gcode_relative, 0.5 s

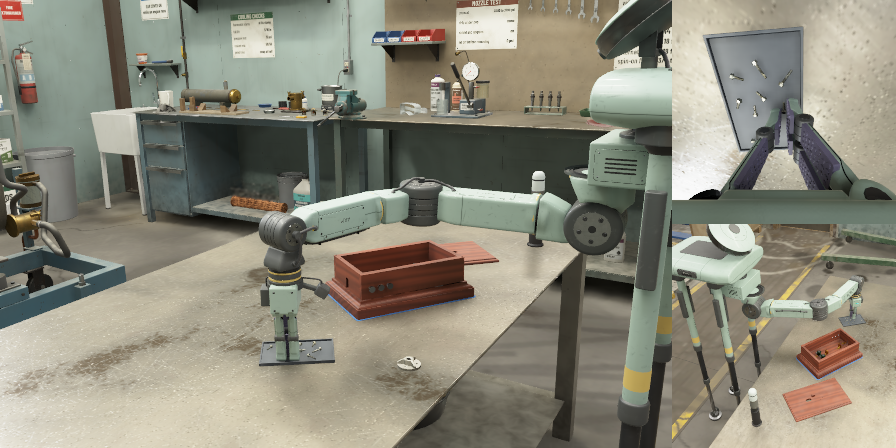R 693 419 780, 1 0 -100, -54 84 0, 6. Base. Camera -55 1309 1359, 55 -79 -27, -82 -57 -3

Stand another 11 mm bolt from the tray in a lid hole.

G91 G1 X0.7 Y-0.6 Z22.6 A0.0 B0.0 C0.0 S0.0
